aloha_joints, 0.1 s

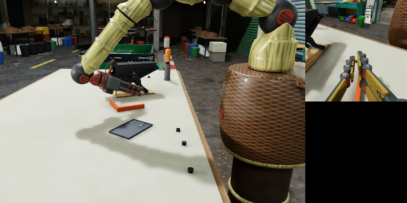R joints -1 64 20 56 -33 100 -23, 559 -136 85, -74 -55 -39, -60 80 1, 6. Torso joints 240. Base. Camera 467 970 400, 2 -95 -31, -100 -2 1
[-0.021, 1.123, 0.343, 0.981, -0.574, 1.743, -0.397, 0.04, 0.240, 0.000, 0.000, 0.000]

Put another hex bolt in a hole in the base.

[0.027, 0.873, 0.403, 1.168, -0.545, 1.516, -0.446, 0.00, 0.242, 0.000, 0.000, 0.000]
